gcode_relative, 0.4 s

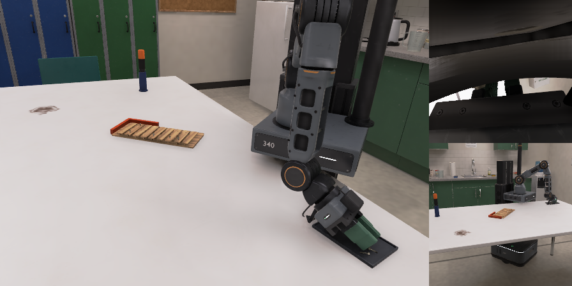R 407 255 28, 16 85 -50, -98 18 0, 13. Base. Camera 1028 218 469, -81 -43 -41, -48 88 3

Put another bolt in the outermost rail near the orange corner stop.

G91 G1 X-0.1 Y2.3 Z-1.1
